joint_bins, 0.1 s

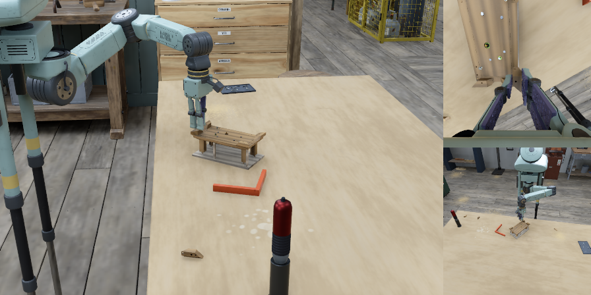R joints -57 109 84 113 70 88 -21, 666 -19 120, 0 0 -100, -58 -81 0, 17. Torso joints 586. Base. Camera 620 -1646 760, 6 91 -41, 100 -7 0

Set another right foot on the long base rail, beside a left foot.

128 128 128 128 128 128 128 0 128 128 128 128
